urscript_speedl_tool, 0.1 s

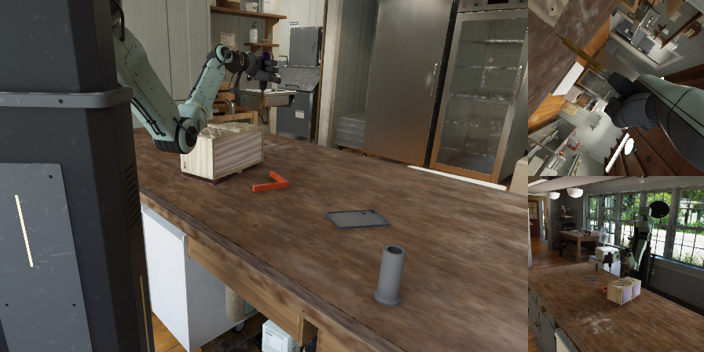R 77 63 1340, 99 12 3, -4 7 100, 0, tips 44 76 123, 27 50 77, 7 48 77, -13 45 71. Base. Camera 425, 1 32 95, 100 -2 0

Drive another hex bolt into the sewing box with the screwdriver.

speedl(in_tool([0.047, 0.098, -0.073, -0.17, -0.26, -0.03]), a=5)
rq_move(255)
set_thumb([0.000, 0.000, 0.000])
set_index([0.000, 0.000, 0.000])
set_middle([0.000, 0.000, 0.000])
set_ring([0.000, 0.000, 0.000])
set_base([0.000, 0.000, 0.00])
